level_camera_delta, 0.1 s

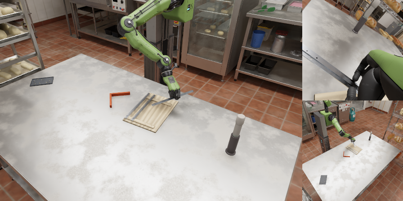R 134 781 1084, 1 100 -6, 45 -6 -89, 7, tips 18 32 106, 18 61 108, 6 45 63, -10 43 55. Base. Camera 845, 0 59 81, 100 0 0

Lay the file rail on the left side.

R493500479502485502493t500505497i501494497m500500500r500499500 B500500500
